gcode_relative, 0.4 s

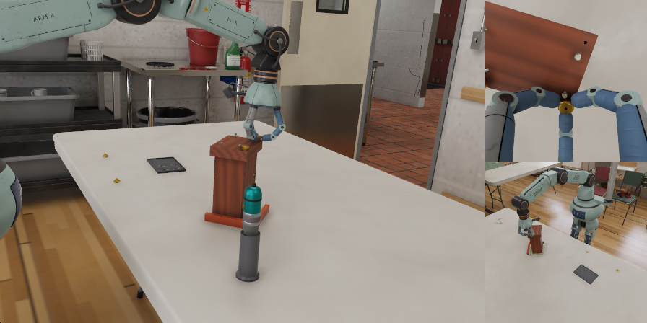R 672 -53 193, -8 -4 -100, 90 43 -9, 17, tips 0 -17 132, 15 8 132, -15 8 132. Base. Camera 31 -1029 494, 50 82 -29, 86 -51 6

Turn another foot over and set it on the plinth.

G91 G1 X0.0 Y0.0 Z0.0 A0.0 B0.0 C0.0 S23.9
M100 (thumb) 0.0 -2.8 0.1
M100 (index) 2.1 1.3 -0.3
M100 (middle) -1.5 0.8 0.0
